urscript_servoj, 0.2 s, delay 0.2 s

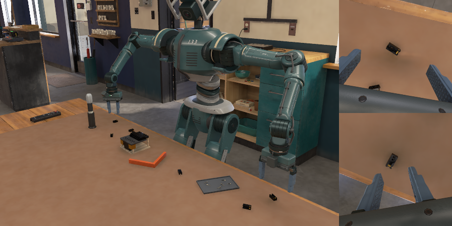R joints 59 95 -100 108 78 -51 -25, 266 -494 69, 0 0 -100, 66 -75 0, 42. L joints 78 96 -117 80 100 -52 -20, 249 639 74, 0 0 -100, 0 100 0, 110. Torso joints 455. Base. Camera 1211 1233 722, -59 -74 -33, -77 63 -3
servoj([1.0308, 1.6619, -1.7442, 1.8793, 1.3691, -0.8863, -0.4320]) # right
rq_move(157) # right
servoj([1.3572, 1.6817, -2.0394, 1.3935, 1.7411, -0.9093, -0.3534]) # left
rq_move(0) # left
set_torso([0.455])
set_base([0.000, 0.000, 0.0000])

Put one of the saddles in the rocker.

servoj([1.0086, 1.6518, -1.7315, 1.8809, 1.3578, -0.8784, -0.7134]) # right
servoj([1.3569, 1.6812, -2.0388, 1.3942, 1.7383, -0.9106, -0.3508]) # left
